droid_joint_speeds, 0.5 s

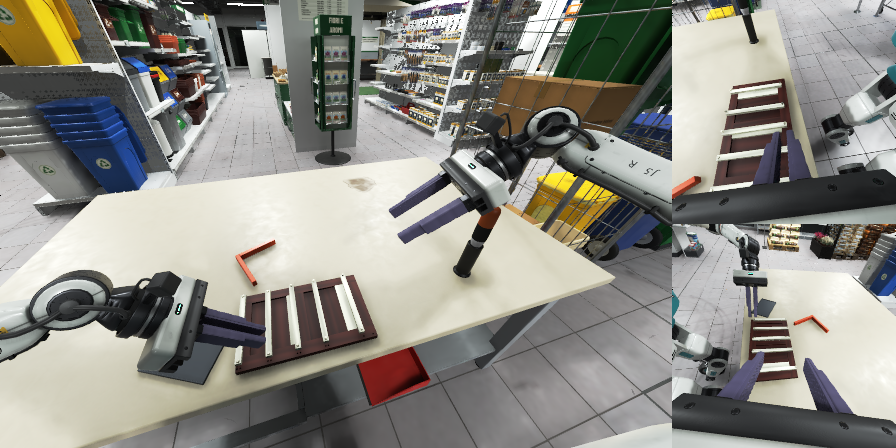R joints 69 76 -55 103 -54 73 -51, 459 -246 258, 19 73 -66, 97 -26 0, 70. L joints 71 56 -84 116 -76 51 -43, 394 64 99, -2 -68 -73, -100 3 0, 11. Torso joints 310. Base. Head -16 38. Camera 153 -24 531, 76 -22 -61, -27 -96 0

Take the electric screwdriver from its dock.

[0.00, 0.26, 0.13, -0.38, 0.18, 0.32, -0.26, 0.46, 0.00, 0.00, 0.00, 0.00, 0.00, 0.00, 0.00, 0.91, 0.000, 0.000, 0.000, 0.000, 0.00, 0.00]
